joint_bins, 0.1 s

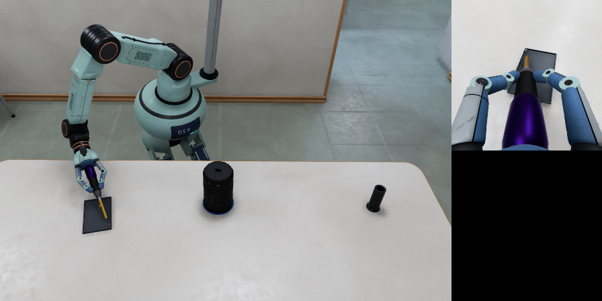R joints 79 50 110 98 69 -38, 258 -477 63, 89 -7 -45, -29 -84 -45, 22, tips 0 -20 146, 17 9 146, -15 9 145. Torso joints 205. Base. Camera 1317 -610 1109, -63 40 -66, 53 85 1

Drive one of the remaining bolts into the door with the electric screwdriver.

126 129 128 130 128 127 36 128 128 128 128 128 128 128 128 128 128 128 128 128
